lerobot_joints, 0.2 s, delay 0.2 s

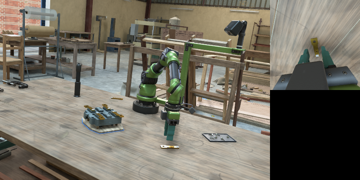R joints -53 51 -20 68 -4 76 61, 405 359 60, 0 -1 -100, -77 -64 0, 40. Camera 1481 820 532, -83 -51 -23, -54 83 10
{"j1.pos": -52.7, "j2.pos": 51.2, "j3.pos": -20.4, "j4.pos": 67.6, "j5.pos": -4.0, "j6.pos": 76.1, "j7.pos": 60.7, "grip.pos": 43}

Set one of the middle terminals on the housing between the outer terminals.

{"j1.pos": -52.8, "j2.pos": 51.7, "j3.pos": -20.1, "j4.pos": 68.3, "j5.pos": -3.1, "j6.pos": 73.9, "j7.pos": 61.3, "grip.pos": 43}
